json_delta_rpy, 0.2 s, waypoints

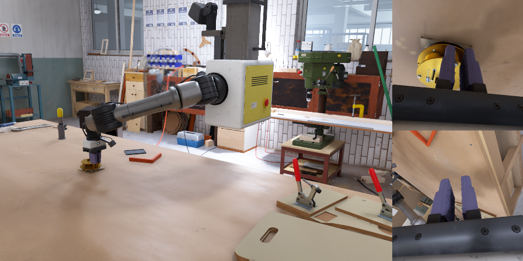R 489 -324 266, -7 60 -80, -34 -77 -54, 14. L 558 354 61, 1 0 -100, -4 100 0, 11. Base. Camera -712 1331 557, 56 -80 -22, -81 -58 1

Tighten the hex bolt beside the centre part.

{"right": {"position": {"x": 0.3, "y": 0.2, "z": -0.2}}, "left": {"position": {"x": 1.9, "y": -6.1, "z": -0.1}, "rotation": {"roll": 0.0, "pitch": 0.0, "yaw": 26.6}, "grip": 0.15}}
